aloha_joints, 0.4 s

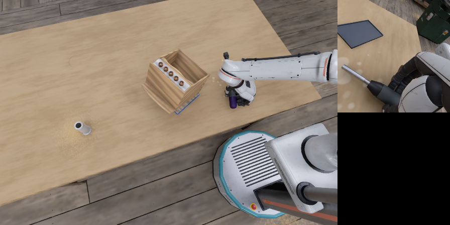R joints -40 28 103 -46 91 132, 469 227 26, 8 6 -99, -32 -95 -8, 33, tips 22 39 177, 30 93 178, 6 93 178, -18 92 173, -39 90 155. Torso joints 415. Base. Camera 198 706 838, 32 -14 -94, -32 -95 3
[-0.700, 0.492, 1.805, -0.806, 1.585, 2.308, 0.24, 0.022, 0.039, 0.177, 0.030, 0.093, 0.178, 0.006, 0.093, 0.178, -0.018, 0.092, 0.173, -0.039, 0.090, 0.155, 0.415, 0.000, 0.000, 0.000]

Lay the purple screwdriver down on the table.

[-0.699, 0.491, 1.804, -0.807, 1.586, 2.307, 0.33, 0.022, 0.033, 0.177, 0.030, 0.099, 0.178, 0.006, 0.099, 0.178, -0.018, 0.100, 0.173, -0.039, 0.101, 0.155, 0.415, 0.000, 0.000, 0.000]
